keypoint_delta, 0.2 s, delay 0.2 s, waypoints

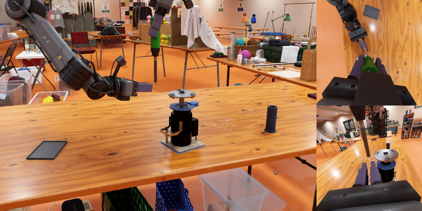R -42 251 1062, 77 18 62, 63 0 -78, 12. L -18 64 1083, -35 94 -3, -8 0 100, 37. Base. Camera 1236, 0 29 96, 100 1 0

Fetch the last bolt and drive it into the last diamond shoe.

R442478470501499500501499500 L523499487504500463499500536 B500500499
